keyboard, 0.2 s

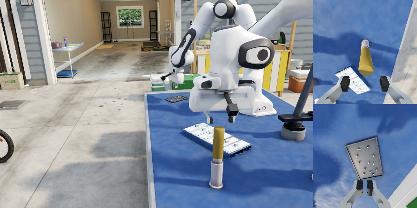R 121 458 1714, 0 100 -1, -31 1 95, 7. L 196 310 732, -1 100 0, -100 -1 -6, 56. Camera 1322, -1 33 95, 100 3 0

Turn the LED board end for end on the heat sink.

R> a1 w3
